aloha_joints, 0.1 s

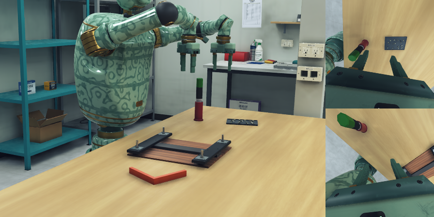R joints 123 -6 -95 96 142 -97 69, 346 108 265, 0 -1 -100, 87 -50 0, 60. L joints 115 66 -94 116 140 -119 3, 439 312 258, 0 0 -100, 100 4 0, 62. Torso joints 273. Base. Camera 1152 -1812 502, -43 88 -20, 90 44 2
[2.014, 1.145, -1.638, 2.026, 2.444, -2.070, 0.053, 0.57, 2.153, -0.110, -1.655, 1.682, 2.472, -1.691, 1.208, 0.55, 0.273, 0.000, 0.000, 0.000]

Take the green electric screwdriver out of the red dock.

[2.014, 1.144, -1.638, 2.026, 2.444, -2.070, 0.054, 0.57, 2.153, -0.109, -1.655, 1.683, 2.472, -1.691, 1.208, 0.55, 0.273, 0.000, 0.043, 0.002]
